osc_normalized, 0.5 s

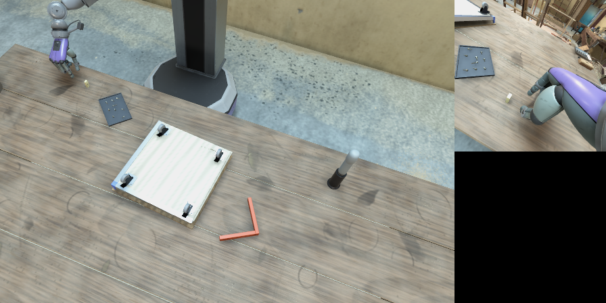R 640 -210 68, -2 26 -97, 100 6 0, 11, tips 15 26 122, 15 69 123, 6 36 87, -9 31 79, -18 32 70. Base. Camera 1391 686 1107, -51 -14 -85, -35 93 5

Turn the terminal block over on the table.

[0.005, 0.194, -0.097, 0.004, -0.010, 0.043, 0.76, 0.000, 0.000, 0.000, 0.000, 0.000, 0.000, 0.000, 0.000, 0.000, 0.000, 0.000, 0.000, 0.000, 0.000, 0.000, 0.000, 0.000, 0.000]
